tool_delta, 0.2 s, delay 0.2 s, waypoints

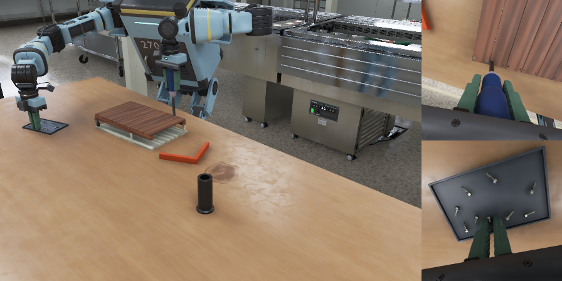R -676 604 1356, 0 100 0, 88 0 -48, 8. L -142 441 1346, 1 100 0, -79 0 61, 34. Base. Camera 619, 0 44 90, 100 0 0

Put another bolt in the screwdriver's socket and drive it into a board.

R500499501500501500497 L500500506500501500486 B500500500
